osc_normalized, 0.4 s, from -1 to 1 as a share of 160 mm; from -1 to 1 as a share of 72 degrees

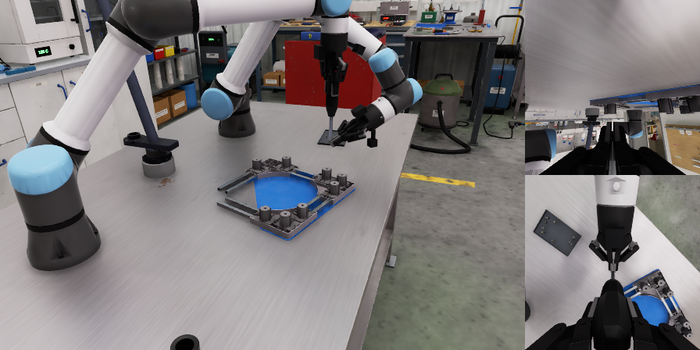R 493 229 1011, -1 0 -100, 67 -74 -1, 34. L 512 245 840, -68 -58 -46, 65 -76 1, 2. Camera 791 -895 1283, -39 81 -43, 91 41 -4

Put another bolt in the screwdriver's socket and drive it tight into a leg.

[0.000, 0.000, -0.013, -0.001, 0.000, 0.002, 0.42, 0.000, 0.000, 0.000, 0.000, 0.000, 0.000, 1.00]
